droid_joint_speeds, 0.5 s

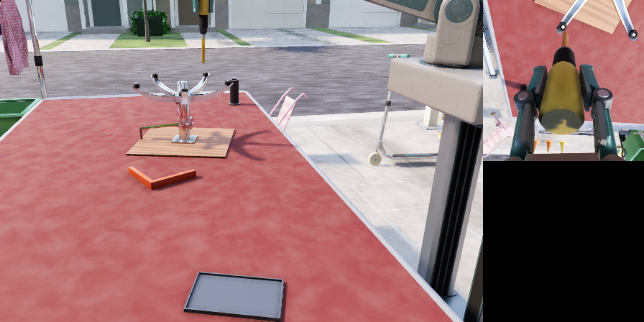R joints 43 106 164 164 0 -106 41, 606 -518 412, 0 -1 -100, 99 11 0, 34. Torso joints 694. Base. Camera 782 954 456, -19 -91 -36, -98 20 0

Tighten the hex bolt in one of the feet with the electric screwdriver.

[0.00, -0.04, -0.013, -0.013, 0.00, 0.04, 0.00, 0.79, 0.000, 0.000, 0.000, 0.000]
